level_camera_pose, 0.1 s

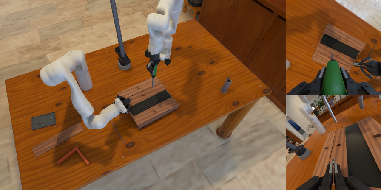R -89 1090 725, 48 48 74, 56 48 -67, 2. L 67 892 819, -2 100 -2, -54 -3 -84, 38. Camera 1966, 0 82 58, 100 -1 0
R478773431548548574556548433002 L517723455498600498446497416038

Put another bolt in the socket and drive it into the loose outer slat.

R490772434550538578572532438000 L517723455498600498446497416000
